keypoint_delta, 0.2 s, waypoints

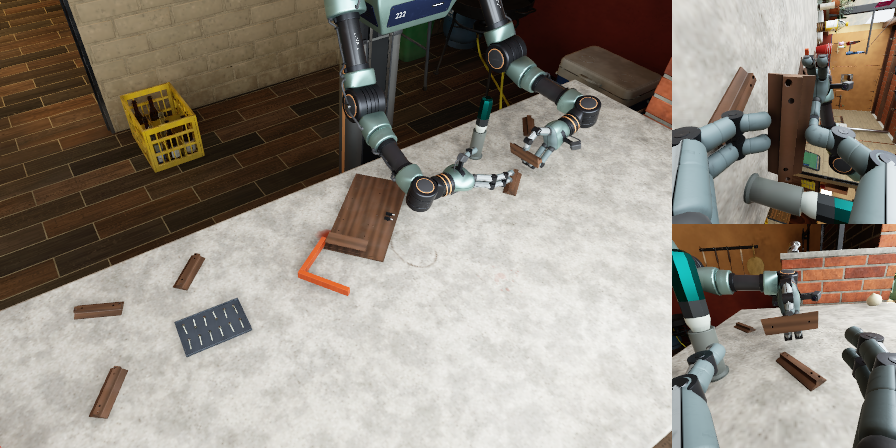R 415 868 1106, 85 0 53, 53 0 -85, 118, tips 0 -68 146, 12 67 147, -12 67 147. L 528 884 1160, -81 30 -51, -31 -95 -6, 30, tips 0 27 130, 12 -19 131, -12 -19 131. Base. Camera 964, 0 70 71, 100 0 0

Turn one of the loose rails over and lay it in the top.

R499500499499500505503501497i500500500m500500500 L463518484504464498481440493t500489495i500508496m500508496 B500500500
